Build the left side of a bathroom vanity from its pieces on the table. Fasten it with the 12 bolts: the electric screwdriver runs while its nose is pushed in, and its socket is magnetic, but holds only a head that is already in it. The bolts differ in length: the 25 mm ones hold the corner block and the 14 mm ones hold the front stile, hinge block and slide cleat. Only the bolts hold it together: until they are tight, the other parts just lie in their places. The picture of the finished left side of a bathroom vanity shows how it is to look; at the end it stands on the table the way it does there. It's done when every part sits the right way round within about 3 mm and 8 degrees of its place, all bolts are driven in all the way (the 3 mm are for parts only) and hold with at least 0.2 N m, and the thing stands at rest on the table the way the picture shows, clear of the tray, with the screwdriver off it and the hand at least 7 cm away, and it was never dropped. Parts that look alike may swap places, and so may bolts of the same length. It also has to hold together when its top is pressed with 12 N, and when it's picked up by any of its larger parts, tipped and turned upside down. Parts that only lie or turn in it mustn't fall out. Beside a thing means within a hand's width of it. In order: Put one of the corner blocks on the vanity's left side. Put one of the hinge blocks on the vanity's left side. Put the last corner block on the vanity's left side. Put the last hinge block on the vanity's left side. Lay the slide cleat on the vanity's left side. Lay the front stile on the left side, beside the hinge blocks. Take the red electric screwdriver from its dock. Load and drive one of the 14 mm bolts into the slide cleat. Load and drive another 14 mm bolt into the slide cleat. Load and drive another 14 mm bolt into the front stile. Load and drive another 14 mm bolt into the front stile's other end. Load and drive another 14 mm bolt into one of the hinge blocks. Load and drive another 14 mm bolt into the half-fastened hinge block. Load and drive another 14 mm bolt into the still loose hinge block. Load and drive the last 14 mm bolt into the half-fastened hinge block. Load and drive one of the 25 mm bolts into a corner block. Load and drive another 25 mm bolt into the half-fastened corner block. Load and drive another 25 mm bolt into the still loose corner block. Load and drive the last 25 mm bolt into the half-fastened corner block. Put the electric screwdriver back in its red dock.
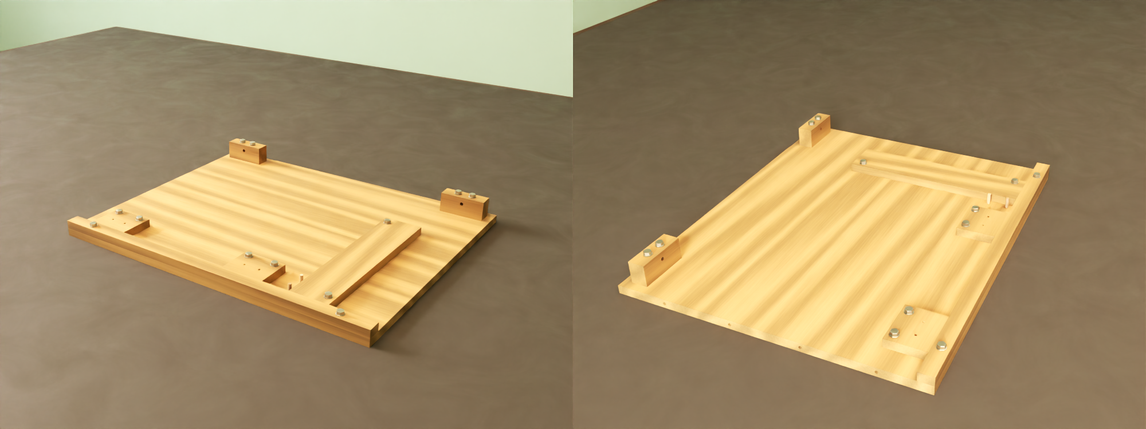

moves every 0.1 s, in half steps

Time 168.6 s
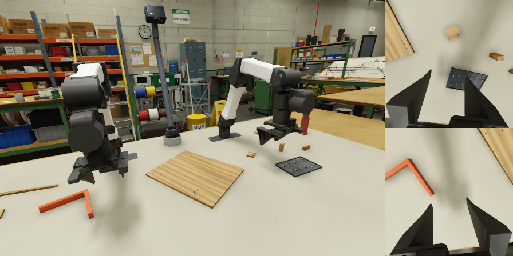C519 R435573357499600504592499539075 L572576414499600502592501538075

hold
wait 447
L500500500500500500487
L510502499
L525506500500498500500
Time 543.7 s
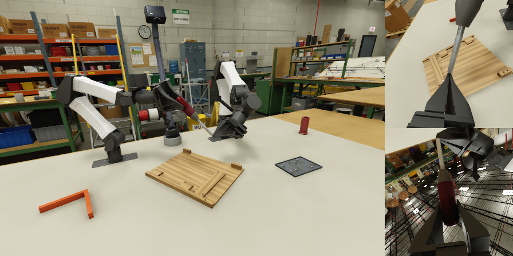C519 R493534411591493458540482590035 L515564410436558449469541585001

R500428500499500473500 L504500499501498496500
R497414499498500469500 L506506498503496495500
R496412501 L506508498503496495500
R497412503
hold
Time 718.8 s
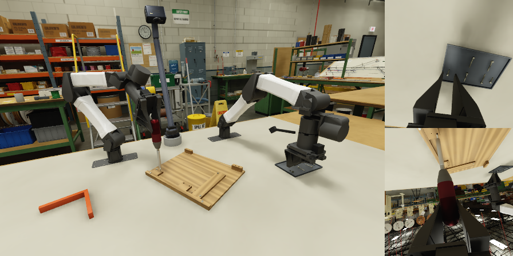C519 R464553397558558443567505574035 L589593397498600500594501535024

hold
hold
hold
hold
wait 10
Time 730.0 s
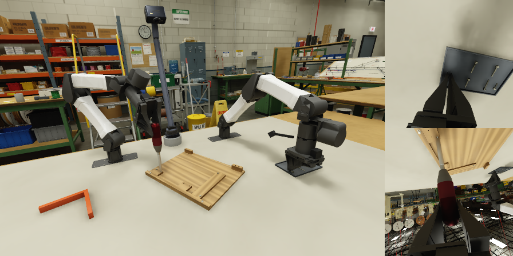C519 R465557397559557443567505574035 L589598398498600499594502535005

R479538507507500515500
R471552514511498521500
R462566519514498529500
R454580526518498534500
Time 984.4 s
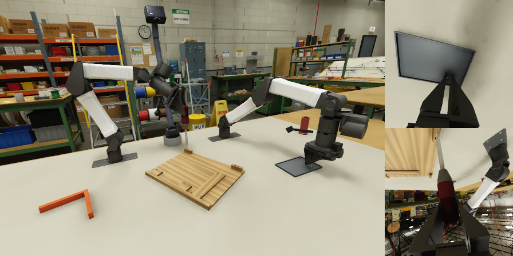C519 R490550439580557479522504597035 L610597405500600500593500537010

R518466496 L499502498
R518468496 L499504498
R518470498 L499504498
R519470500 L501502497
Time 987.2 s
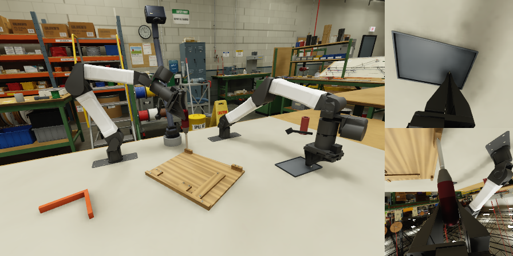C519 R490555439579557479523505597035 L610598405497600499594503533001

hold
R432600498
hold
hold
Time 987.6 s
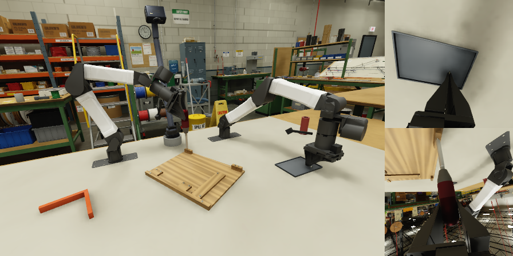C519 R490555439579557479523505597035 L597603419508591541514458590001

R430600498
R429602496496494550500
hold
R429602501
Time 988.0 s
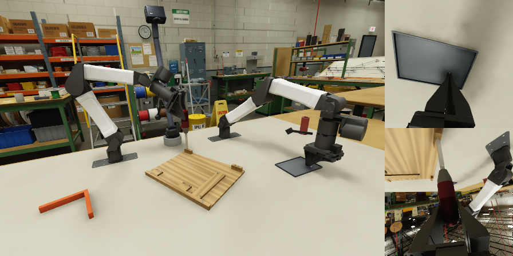C519 R490555439579557479523505597035 L610598405496600499595505530001

R429604501
hold
R427606497496494552500
hold
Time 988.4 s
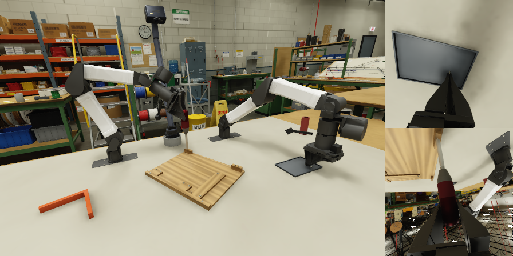C519 R490556439579557478523505597035 L610598405494600498596506526001

R426608499494494552500
hold
R425608496495494554500
R423610496
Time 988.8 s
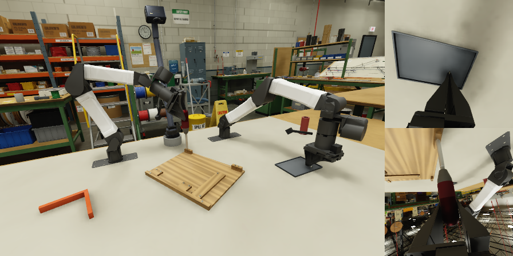C519 R490556439579557478523505597035 L610598405500600500593500538001

R422610499
R421612497
R419614498496494556500
hold
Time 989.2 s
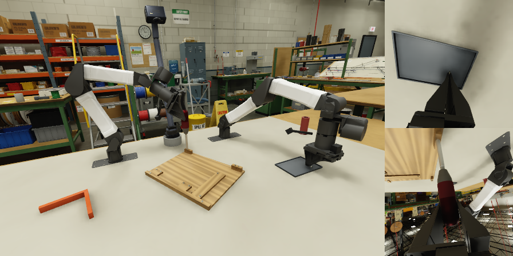C519 R490556439579557478523504597035 L610598405500600500592500539001

R418616500
R417616498494494559500
R417618496
R415620497
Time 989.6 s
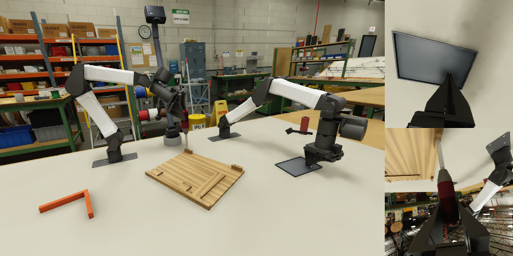C519 R489556439579557478523505597035 L610598405501600501592499540001

R414620495495494561500
R412622496
R411622498
R410622496
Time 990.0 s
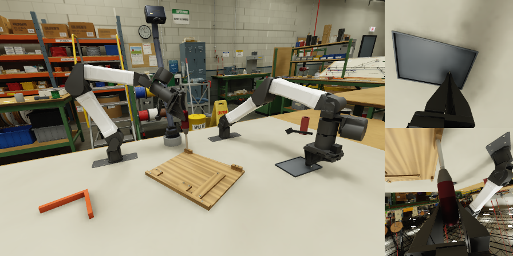C519 R489556439579557478523505597035 L610598405489599498598511516001

R410624496494494563500
hold
R410622496
hold
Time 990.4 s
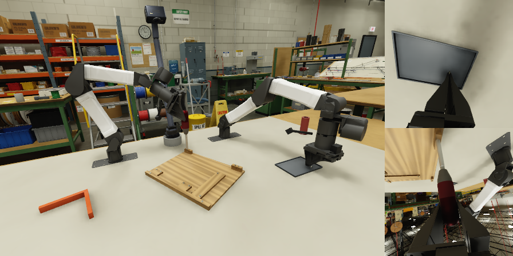C519 R489557439579558478523505597035 L610598405501600500592499539001

hold
hold
hold
hold
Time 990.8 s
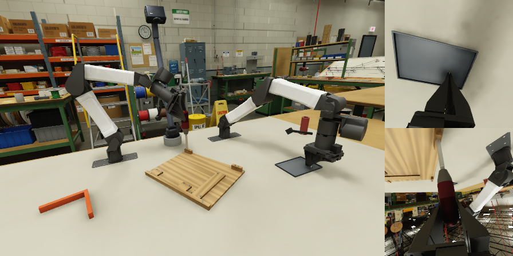C519 R489557439579558478523505597035 L610598405500600500592500538001

hold
hold
hold
hold
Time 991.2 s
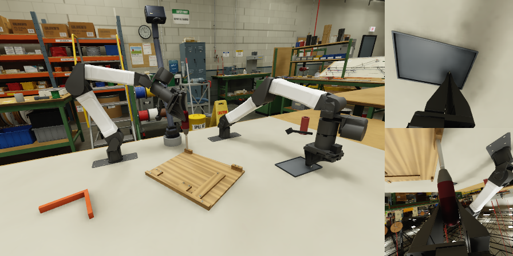C519 R490557439579558478523505597035 L610598405500600500593500538001

hold
R408620495495494561500
hold
hold
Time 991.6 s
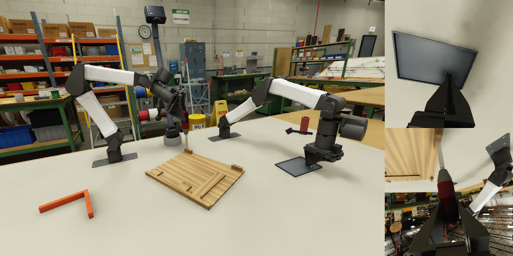C519 R490557439579558479523505597035 L610598405500600500593500537001

hold
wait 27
R417610496496494558500
R445576499497496543500
R472540503499498528500
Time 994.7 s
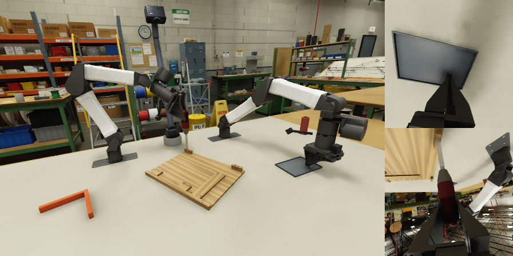C519 R490556439579557479523505597035 L610598405500600500593500538001

R484524501497500518500
R494510500501500508500
R501496496503500501500
R506484494507500496500
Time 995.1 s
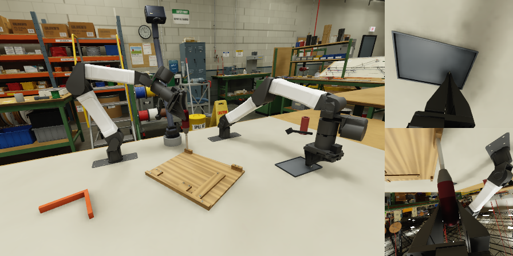C519 R490555439579558479523504597035 L610598405501600500592499539001

R510478486511500494500
R513476481515502493500
R514478472521502493500
R515480463526502496500
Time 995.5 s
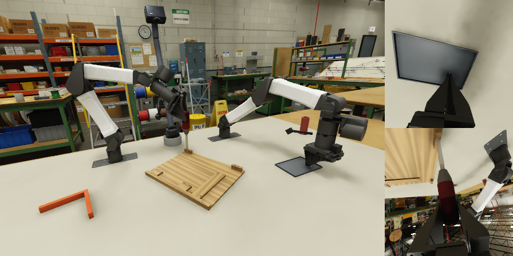C519 R491555435578561485523494597035 L610598405500600500592500538001

R517484456532500496500
R517486456532500496500
R516488454534500493500
R517490456532500494500
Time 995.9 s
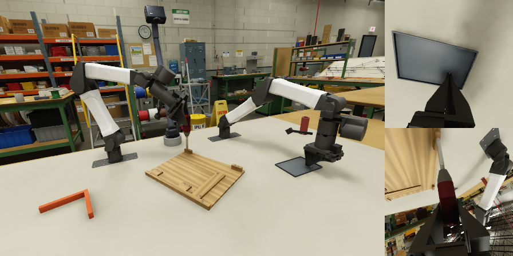C519 R492557427576565499524473593035 L610598405500600500593500537001

R517492456534500493500
R518492458532500494500
R517490463529500492500
R517486469527498491500
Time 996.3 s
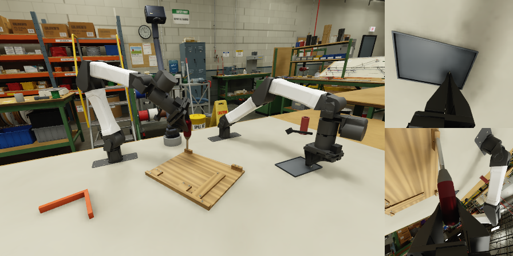C519 R493561421574566513525455586035 L610598405495600499596505528001

R517480475523498488500
R520476483521498487500
R521472489518496485500
R520470491516496486500
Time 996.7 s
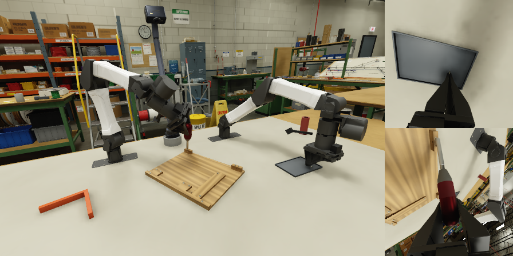C519 R494562417574563521525444579035 L610598405500600500592499539001

R519470494516496486500
R517472494515496487500
hold
hold
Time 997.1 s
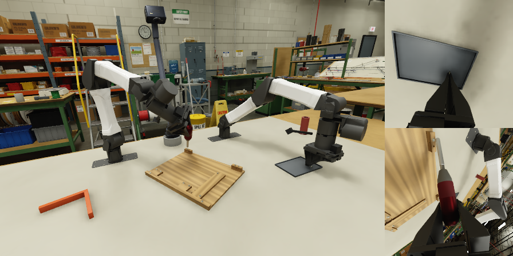C519 R494563416574562526525438575035 L610598405500600500592499539001

hold
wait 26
R516464497 L499492498
R517458494501500489500 L496478495499502498500
R528448484501504489500 L489466487494504496500
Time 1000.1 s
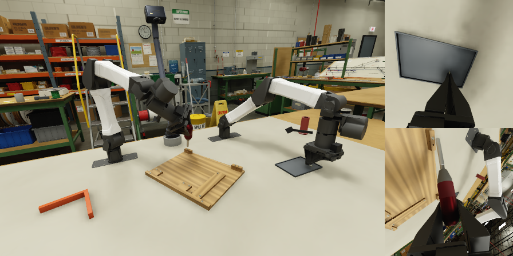C519 R494561415574562525526439575035 L609597404499600499593501536001

R540440470498510488500 L480462477490508495500
R556432452497516486500 L461458465482512491500
R566430434497522486500 L439456451475518487500
R576430418497526486500 L416458444468522487500
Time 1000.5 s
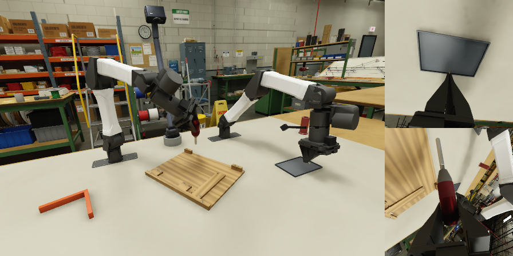C519 R503555405577562515535439572035 L601590397505599487596499527001

R579432408496528487500 L401462444464526487500
R576434407496528487500 L392468460463526489500
R572434406495530485500 L387470477461528490500
R568436408496530482500 L384474492461528492500
